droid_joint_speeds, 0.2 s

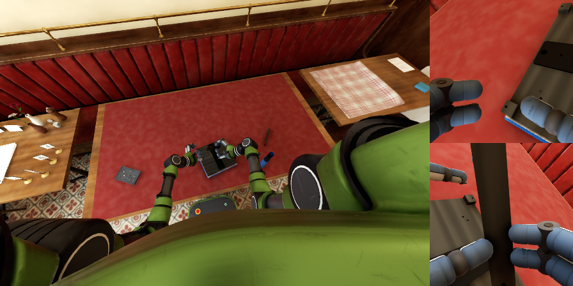R joints 12 -6 82 47 -88 -37, 481 -111 873, 62 70 -35, 72 -33 61, 13, tips 0 -16 129, 12 15 130, -12 15 130. L joints -13 -7 84 47 -62 6, 506 12 854, 75 -42 -51, -66 -59 -47, 32, tips 0 25 130, 12 -24 131, -12 -24 131. Torso joints 752. Base. Camera 93 -15 1737, 43 -10 -90, -23 -97 0

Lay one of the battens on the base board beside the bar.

[-0.09, 0.14, -0.41, 0.16, 0.37, -1.42, 1.00, 0.000, 0.000, 0.000, 0.000, 0.000, 0.000, 0.000, 0.000, 0.000, 0.35, -0.08, -0.18, 0.18, -0.01, -1.69, 0.75, 0.000, 0.000, 0.000, 0.000, 0.000, 0.000, 0.000, 0.000, 0.000, 0.000, 0.000, 0.000, 0.00]
